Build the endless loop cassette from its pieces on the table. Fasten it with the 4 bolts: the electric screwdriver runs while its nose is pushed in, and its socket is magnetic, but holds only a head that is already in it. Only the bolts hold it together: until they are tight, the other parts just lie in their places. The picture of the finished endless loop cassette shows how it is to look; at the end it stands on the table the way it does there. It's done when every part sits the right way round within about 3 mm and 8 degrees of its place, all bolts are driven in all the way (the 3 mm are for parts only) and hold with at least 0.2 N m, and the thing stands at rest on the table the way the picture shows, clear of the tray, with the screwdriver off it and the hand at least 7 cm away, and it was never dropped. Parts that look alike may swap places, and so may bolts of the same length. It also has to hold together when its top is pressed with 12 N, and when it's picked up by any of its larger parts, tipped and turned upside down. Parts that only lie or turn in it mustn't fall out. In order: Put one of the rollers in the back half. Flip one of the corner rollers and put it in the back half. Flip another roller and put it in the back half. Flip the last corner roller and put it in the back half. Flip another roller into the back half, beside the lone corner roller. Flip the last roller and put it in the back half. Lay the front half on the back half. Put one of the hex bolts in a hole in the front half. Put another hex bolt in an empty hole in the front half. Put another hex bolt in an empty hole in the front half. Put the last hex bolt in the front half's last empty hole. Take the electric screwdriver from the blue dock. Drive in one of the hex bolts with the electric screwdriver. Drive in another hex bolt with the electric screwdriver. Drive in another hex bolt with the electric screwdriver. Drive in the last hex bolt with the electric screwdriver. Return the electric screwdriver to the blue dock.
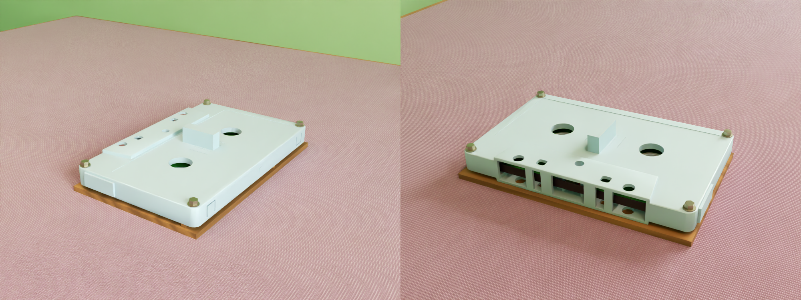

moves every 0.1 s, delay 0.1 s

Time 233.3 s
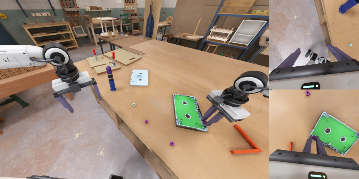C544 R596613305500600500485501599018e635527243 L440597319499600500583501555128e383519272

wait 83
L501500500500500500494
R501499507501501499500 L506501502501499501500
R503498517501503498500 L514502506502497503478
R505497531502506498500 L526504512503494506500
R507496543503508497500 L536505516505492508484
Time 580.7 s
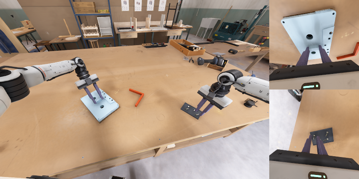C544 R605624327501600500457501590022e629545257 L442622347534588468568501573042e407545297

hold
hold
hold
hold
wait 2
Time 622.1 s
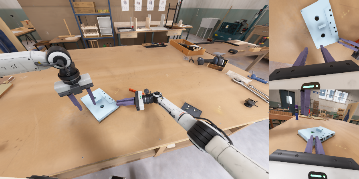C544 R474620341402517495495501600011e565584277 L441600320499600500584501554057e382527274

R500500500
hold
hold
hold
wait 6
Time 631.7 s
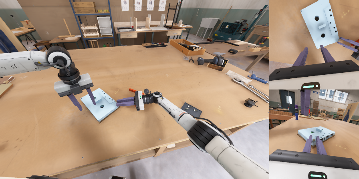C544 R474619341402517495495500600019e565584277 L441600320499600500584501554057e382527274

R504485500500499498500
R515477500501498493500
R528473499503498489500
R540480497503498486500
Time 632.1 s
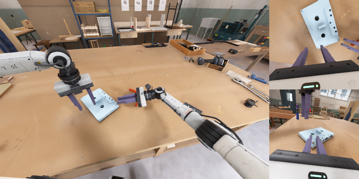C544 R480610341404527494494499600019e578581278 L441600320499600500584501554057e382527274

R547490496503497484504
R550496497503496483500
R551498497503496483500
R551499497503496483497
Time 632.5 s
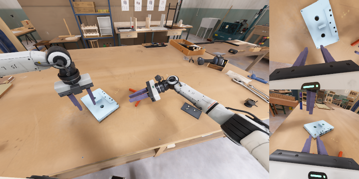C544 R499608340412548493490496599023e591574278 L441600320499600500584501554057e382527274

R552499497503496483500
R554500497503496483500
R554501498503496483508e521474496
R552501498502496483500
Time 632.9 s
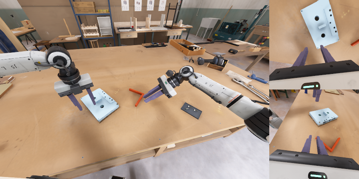C544 R525608339430571492482494598023e605561277 L441600320499600500584501554057e382527274

R551501498502497483500
R552503498503497482500
R553504498504496482500
R553505499503496483500
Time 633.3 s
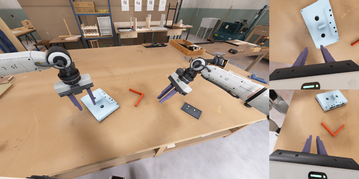C544 R545609338449585492477495597021e610554275 L441600320499600500584501554057e382528274

R554507500503497483500
R555508500503497483500
R555508499503497483504
R555509499503497482500
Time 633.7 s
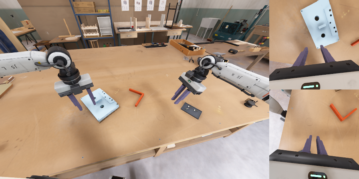C544 R572612338475597496470497595021e616548271 L441600320499600500584501554057e382528274

R552511500503497483500
R543518500502497485500
R532523499502498488497
R517522499502499492500
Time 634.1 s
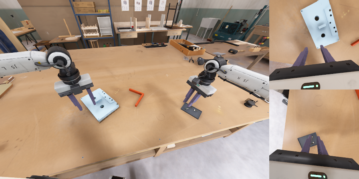C544 R590618338495600499466500594025e619547269 L441600320499600500584501554057e382528274

R506516499501499496500
R501508500
hold
hold
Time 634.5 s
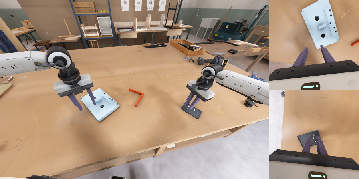C544 R593624338501600500465500594022e619549268 L441600320499600500584501554057e382527274

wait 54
R500500499500500500503
R499501499499500500500
R499503499497500499493
R498506499494499498500
R496507500493499497489
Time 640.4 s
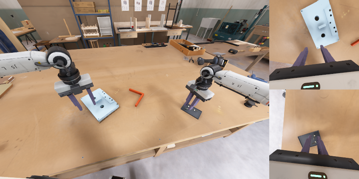C544 R592625338502600497465504594025e618549269 L441600320499600500584501554057e382528274

R497509500494499497500
R498511499496499498500
R499511499
R500509500
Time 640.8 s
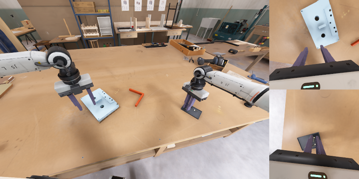C544 R591629337505599489464512592014e612551274 L441600320499600500584501554057e382527274

R501505500500500500500
hold
hold
R500501500500500500493
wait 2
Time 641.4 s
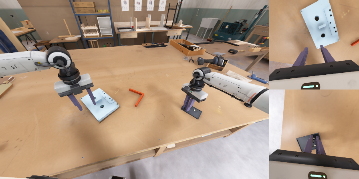C544 R591631337505599489464512592014e612552275 L441600320499600500584501554057e382528274

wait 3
R500500500500500500496
R500495500
R500487500
R499475500
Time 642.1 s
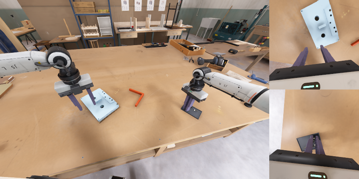C544 R591629337505599489464512592011e612550274 L441600320499600500584501554057e382527274

R499469500
R500468500
R500472500
R500480499
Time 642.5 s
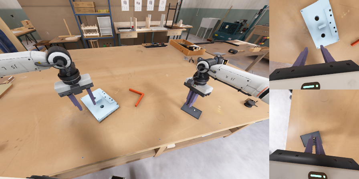C544 R591616337505599489464512593011e613545274 L441600320499600500584501554057e382527274

R500489499
R500495500
hold
R500500500
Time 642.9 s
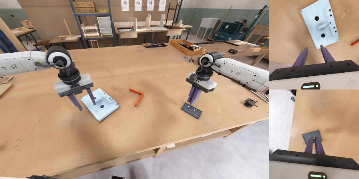C544 R591612337505599489464512592011e614543274 L441600320499600500584501554057e382527274

hold
hold
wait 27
R499500501 L499500499 B500500504
R495500504500499500500 L495500497500499500500 B500500513
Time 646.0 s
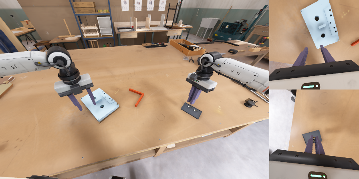C544 R591612337505599489464512592011e614543274 L441600320499600500584501554057e382527274

R488500508500497500500 L490500495500497500500 B500500524
R482500511500496499500 L485500492500496499500 B500500535
R480500513500496499500 L483500490500496499500 B500500544
R479499513500496500500 L483500490500496500500 B500500553
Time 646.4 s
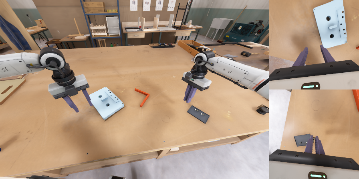C544 R584612342506599488459513590011e607543279 L435600316500600500581500558057e378529267

R481499512501496500500 L484500491500496501500 B500500560
R483500510501496500500 L486500491500496500500 B500500567
R485500509500496500500 L488500491500497500500 B500500572
R487500507500497500500 L490500492500497500500 B500500575
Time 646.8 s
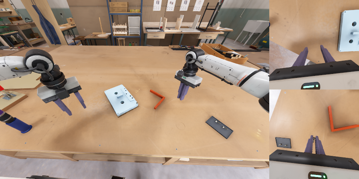C544 R577612346506599489454513588011e603543280 L429600313500600500578500563057e376531266

R490500505501498500500 L493500495 B500500577
R493500504 L495500497500498500500 B500500579
R496500503501499500500 L497500498 B500500578
R499500501 B500500575
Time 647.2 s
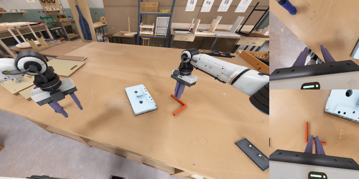C544 R573612348506599489452512587011e599543282 L426600310500600501576500565057e374533262

R503500498 L502500501500501501500 B500500571
R507500497500502500500 L505500503500502501500 B500500566
R509500495500503500500 L508500505 B500500559
R512500493500503500500 L510500507500502500500 B500500552
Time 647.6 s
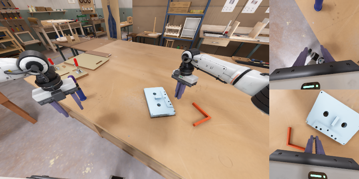C544 R576612347507599489454513588011e599543284 L428600312499600501577500564057e374532260

R515500492500503500500 L511500508500503500500 B500500543
R517500490500503501500 L513499509500504500500 B500500533
R519500489500504501500 L516499510500504500500 B500500522
R521500487500505500500 L517500510500505500500e511491518 B500500512
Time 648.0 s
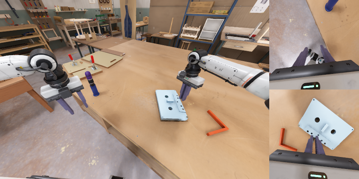C544 R582612343506599489457512590011e605543280 L433600315499600501580500560057e376531266

R521500486499505500500 L517501510500505500500
R518501488499504500500 L515500508500504500500
R513501491 L511500506
R506500495500501500500 L506500504500501500500
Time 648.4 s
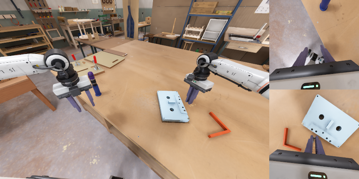C544 R590613338505599488463513592011e613544275 L440602319499600500584500555057e381529273

R502499498 L502500501500501500500
hold
L500500500
hold
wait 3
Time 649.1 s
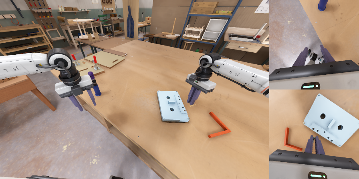C544 R591613337505599488464513592011e613544274 L441602320499600500584500554057e382529274

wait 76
R499500502501502502500
R497500504502505505500
R495501507503510509500
R493500511505515512500
R490500513506517515500
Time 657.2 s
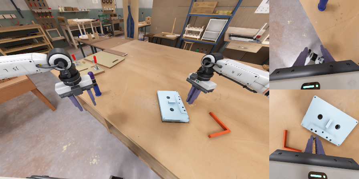C544 R590613339497600491471508595011e615545273 L441602320499600500584500554057e382529274

R489500515506518516500
R490500516506519516500
R490500516507519516500
R490499515507519516500
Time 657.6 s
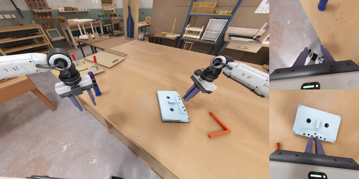C544 R585613346471595506501495600011e620550267 L441602320499600500584500554057e382529274

R491498515507518516500
R492499516507518516500
R492500515506517516500
R494501512505514513500
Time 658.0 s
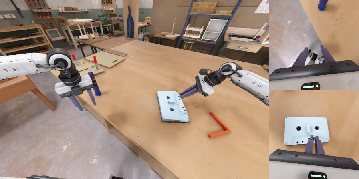C544 R581613352455586523527489596011e623554262 L441602320499600500584500554057e382529274

R495500510504511509500
R496500508503508507500
R497501506502507506500
R498502507503509508500
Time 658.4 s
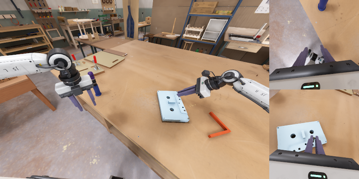C544 R579613357447577536546490588011e626558258 L441602320499600500584500554057e382529274

R496502510505512511500
R495504512505514512500
R496505512505515512500
R497506509504511510500
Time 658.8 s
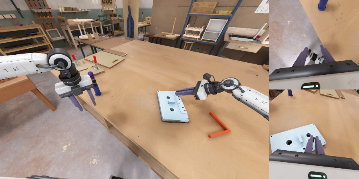C544 R577614361444564552564494577011e627564252 L441602320499600500584500554057e382529274

R498509505503507506500
R499506503502504503500
hold
hold
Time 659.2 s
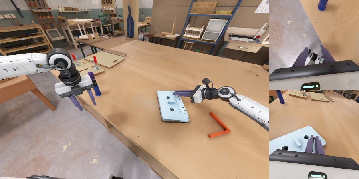C544 R576617363444557560571497570011e627567250 L441602320499600500584500554057e382529274

hold
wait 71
R501500501
R504501506499500500500
R508501513498500499500
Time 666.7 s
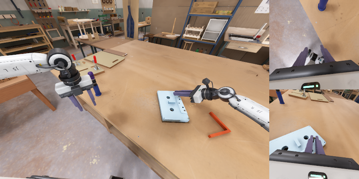C544 R577617364444558560571497570011e627567251 L441602320499600500584500554057e382529274

R512501517498500499500
R513501519498500499500
R514502519498501498500
R512502519498501498500
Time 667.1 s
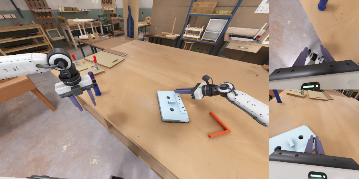C544 R581618370444560558571498570011e623567257 L441602320499600500584500554057e382529274

R508504515
R504506510
R502505505
R500504502
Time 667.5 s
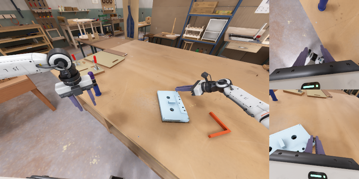C544 R584619377445562557571499570011e617567264 L441602320499600500584500554057e382529274

R499504501
R499504501
R500503501
R499502500501500501500
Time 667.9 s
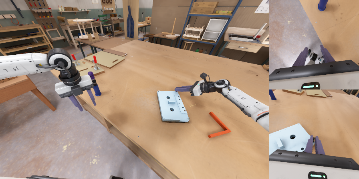C544 R584621378446562557572498570011e615567265 L441602320499600500584500554057e382529274

R499501500505500505500
R500501499509499509500
R501501499512499511500
R501501499512500511500
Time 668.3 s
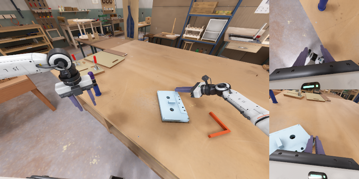C544 R584621378441553561571498570011e615571263 L441602320499600500584500554057e382529274

R501501499512501511500
R502501498512500511500
R502500498512500511500
R502500498510500509500
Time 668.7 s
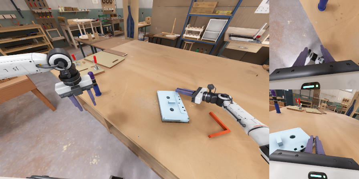C544 R585621376434531569572498570011e611580260 L441602320499600500584500554057e382529274

R501500499506500505500
R500500500
hold
hold
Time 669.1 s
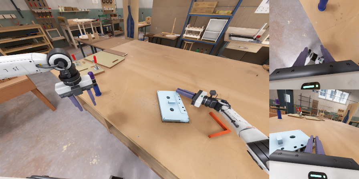C544 R586621376432518571572497570011e607582262 L441602320499600500584500554057e382529274

hold
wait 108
R500500500500500500514
R500500500500500500508
hold
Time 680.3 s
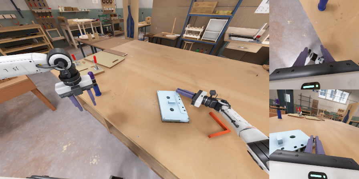C544 R586621376432518571572497570012e607582262 L441602320499600500584500554057e382529274

hold
hold
hold
R500499500
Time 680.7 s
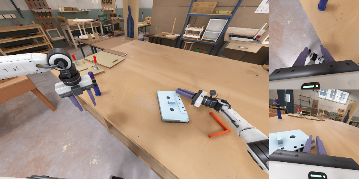C544 R586621376432518571572498570019e607582262 L441602320499600500584500554057e382529274

R500493499499500499500
R501485498498500498500
R501479491496499495500
R500476482493498491500
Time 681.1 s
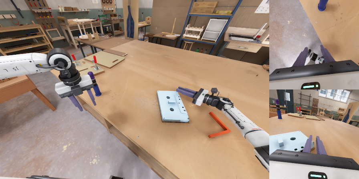C544 R586617375432521571572497570019e610582259 L441602320499600500584500554057e382529274

R499477474491497488500
R498481464488495485500
R498486455485494481500
R499490450483494480500
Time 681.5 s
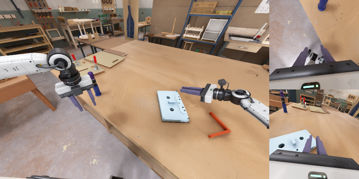C544 R586607359438550560566493575019e630567244 L441602320499600500584500554057e382529274

R499493448483494480500
R500495449483494479500
R501495450483494479500
R502495450483494479500
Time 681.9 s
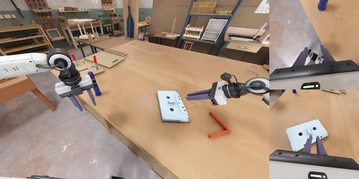C544 R586605340452577543559492580019e636555238 L441602320499600500584500554057e382529274

R502496450483494479500
R503497450482494479500
R504496451482494479500e497489513
R504496454484494480500
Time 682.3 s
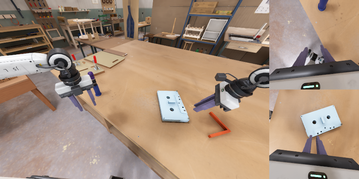C544 R587604318477596519551495586019e637549238 L441602320499600500584500554057e382529274

R503496461486495483500
R502497472489496488500
R502497484493497493500
R500498493496499497500
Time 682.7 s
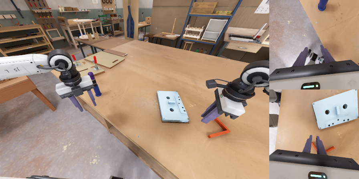C544 R589603303499600501545500590019e636546243 L441603320499600500584501554057e382529274

hold
R500500500
hold
hold
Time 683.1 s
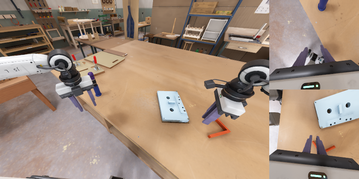C544 R589603302500600499545501589019e635547244 L441603320499600500584500554057e382529274

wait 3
R501500499 L501500501 B500500496
R504500496500501500500 L505500503500501500500 B500500485
R510500491500503500500 L512500506500503500500 B500500471
R515500486500505500500 L520500509500505500500 B500500458
